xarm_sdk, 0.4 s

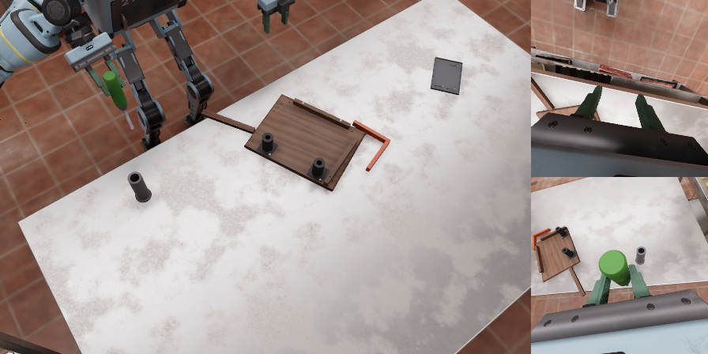R 461 -275 1067, 69 7 -72, 10 -100 -1, 33. L 398 283 931, 0 0 -100, 0 100 0, 60. Base. Camera 1292 -404 1961, -39 29 -88, 58 81 1
right.set_servo_cartesian([460.6, -274.8, 1066.7, -179.6, -44.3, 5.3])
right.set_gripper_position(255)
left.set_servo_cartesian([397.8, 283.4, 930.9, -179.9, 0.0, -179.9])
left.set_gripper_position(460)
base.move(0.0, 0.0, 0.0)

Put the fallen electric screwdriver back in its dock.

right.set_servo_cartesian([460.0, -274.7, 1067.7, -179.6, -44.4, 5.3])
right.set_gripper_position(2)
left.set_servo_cartesian([397.4, 283.6, 931.0, -179.9, 0.1, -179.8])
base.move(20.3, -38.5, 0.1)
